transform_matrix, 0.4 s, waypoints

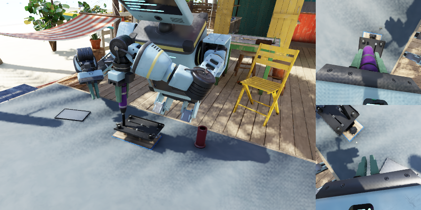R 446 -203 121, 28 47 -84, 86 -51 0, 11. L 501 0 192, 0 -5 -100, -100 0 0, 33. Base. Camera 1107 476 566, -78 -40 -47, -47 88 4
right matrix: 0.423 0.863 0.276 0.446 0.723 -0.505 0.472 -0.203 0.547 0.000 -0.837 0.121; gripper: 0.011
left matrix: -0.003 -1.000 -0.002 0.501 -0.999 0.003 -0.047 0.000 0.047 0.001 -0.999 0.192; gripper: 0.033
base: 0.000 0.000 0.000

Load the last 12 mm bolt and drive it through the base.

right matrix: 0.413 0.867 0.279 0.447 0.727 -0.498 0.472 -0.202 0.548 0.008 -0.836 0.121
left matrix: -0.001 -1.000 -0.004 0.502 -0.999 0.001 -0.038 0.000 0.038 0.003 -0.999 0.186; gripper: 0.000
base: 0.000 -0.001 0.000
